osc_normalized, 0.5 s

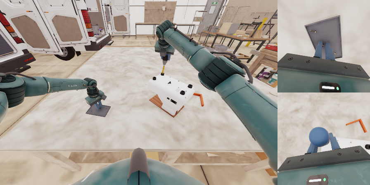R 733 -178 319, 54 -30 -79, -49 -87 -1, 36. L 560 286 21, 0 0 -100, -78 63 0, 11. Base. Head 0 40. Camera 113 1 536, 77 0 -64, 0 -100 0

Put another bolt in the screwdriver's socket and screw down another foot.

[0.000, 0.000, 0.000, 0.000, 0.000, 0.000, 0.52, 0.070, 0.091, 0.077, 0.000, 0.000, 0.000, 0.79, 0.000, 0.000, 0.000, 0.000, 0.000]
